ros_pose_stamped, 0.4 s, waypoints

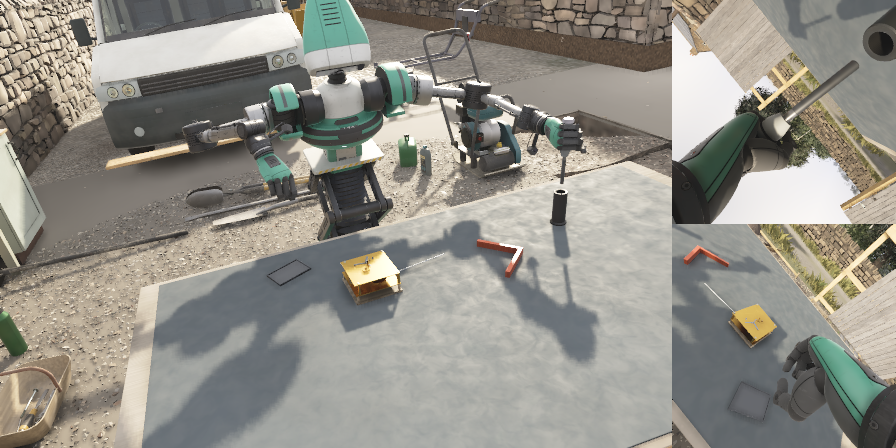R 500 -300 993, 0 0 -100, 94 34 0, 3, tips 18 34 107, 18 60 108, 6 43 74, -10 41 66, -21 39 60. L 680 545 1027, 72 70 -4, -69 72 9, 0, tips 35 -65 102, 20 -38 68, 6 -37 68, -9 -32 64, -22 -31 60. Base. Camera 1747 -413 1563, -86 17 -47, 26 96 -14
right_pose: {position: {x: 0.5000, y: -0.2997, z: 0.9932}, orientation: {x: 0.576, y: 0.817, z: 0.003, w: 0.001}}
right_gripper: {position: 0.0028}
right_thumb: {thumb_x: 0.0176, thumb_y: 0.0340, thumb_z: 0.1066}
right_index: {index_x: 0.0182, index_y: 0.0602, index_z: 0.1077}
right_middle: {middle_x: 0.0065, middle_y: 0.0433, middle_z: 0.0743}
right_ring: {ring_x: -0.0097, ring_y: 0.0405, ring_z: 0.0658}
right_little: {little_x: -0.0215, little_y: 0.0390, little_z: 0.0598}
left_pose: {position: {x: 0.6801, y: 0.5450, z: 1.0271}, orientation: {x: -0.242, y: 0.679, z: 0.289, w: 0.630}}
left_gripper: {position: 0.0000}
left_thumb: {thumb_x: 0.0352, thumb_y: -0.0653, thumb_z: 0.1018}
left_index: {index_x: 0.0205, index_y: -0.0379, index_z: 0.0683}
left_middle: {middle_x: 0.0056, middle_y: -0.0366, middle_z: 0.0680}
left_ring: {ring_x: -0.0088, ring_y: -0.0321, ring_z: 0.0636}
left_little: {little_x: -0.0219, little_y: -0.0311, little_z: 0.0604}
base: {forward: 0.0000, left: 0.0000, turn_left: 0.000}

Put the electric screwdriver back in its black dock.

right_pose: {position: {x: 0.4999, y: -0.3002, z: 0.9932}, orientation: {x: 0.576, y: 0.817, z: 0.003, w: 0.001}}
right_gripper: {position: 0.0025}
right_thumb: {thumb_x: 0.0176, thumb_y: 0.0343, thumb_z: 0.1066}
right_index: {index_x: 0.0178, index_y: 0.0605, index_z: 0.1078}
right_middle: {middle_x: 0.0057, middle_y: 0.0434, middle_z: 0.0740}
right_ring: {ring_x: -0.0098, ring_y: 0.0399, ring_z: 0.0651}
right_little: {little_x: -0.0215, little_y: 0.0396, little_z: 0.0592}
left_pose: {position: {x: 0.6787, y: 0.5484, z: 1.0156}, orientation: {x: -0.247, y: 0.680, z: 0.288, w: 0.628}}
left_thumb: {thumb_x: 0.0332, thumb_y: -0.0694, thumb_z: 0.1000}
left_index: {index_x: 0.0215, index_y: -0.0439, index_z: 0.0563}
left_middle: {middle_x: 0.0063, middle_y: -0.0435, middle_z: 0.0571}
left_ring: {ring_x: -0.0108, ring_y: -0.0421, ring_z: 0.0546}
left_little: {little_x: -0.0221, little_y: -0.0411, little_z: 0.0476}
